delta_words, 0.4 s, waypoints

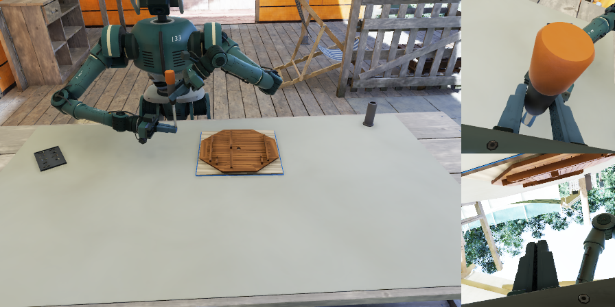R -226 667 1174, 99 10 -13, 13 1 99, 2. L -216 523 1173, -78 60 -17, -21 0 98, 29. Base. Camera 793, -1 55 83, 100 1 0

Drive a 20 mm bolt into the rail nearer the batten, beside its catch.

R up 8 open 1 L up 1 tipaway 0 close 29 B500500500
